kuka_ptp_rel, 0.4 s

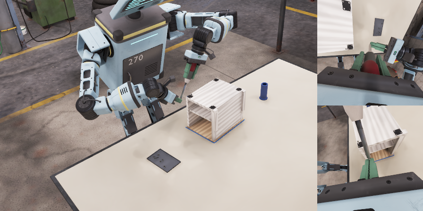R joints 74 38 -61 111 -91 64 -29, 437 -30 241, 0 72 -69, 100 1 0, 2. L joints 113 35 -83 107 -73 72 70, 440 42 352, -2 -46 -89, -2 -89 47, 36. Torso joints 476. Base. Camera 1652 -916 1272, -69 44 -57, 59 80 -10

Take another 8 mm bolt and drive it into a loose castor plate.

R: PTP_REL {A1 -0.34, A2 -0.03, A3 -0.14, A4 -0.24, A5 0.01, A6 -0.15, A7 -0.27}
R: GRIP(0.0)
L: PTP_REL {A1 -2.82, A2 -0.55, A3 2.96, A4 -0.36, A5 -1.65, A6 2.17, A7 -37.38}
L: GRIP(25.8)
SET_torso({t1 1.4})
